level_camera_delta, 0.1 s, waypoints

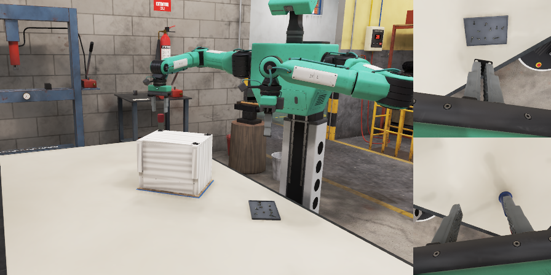R -229 318 1872, 0 100 -1, -90 0 45, 60. L 205 272 1209, -1 100 0, 26 0 97, 5. Base. Camera 559, 0 24 97, 100 -2 0

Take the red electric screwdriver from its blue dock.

R491503570500539500500 L500500500500500501495 B500501500
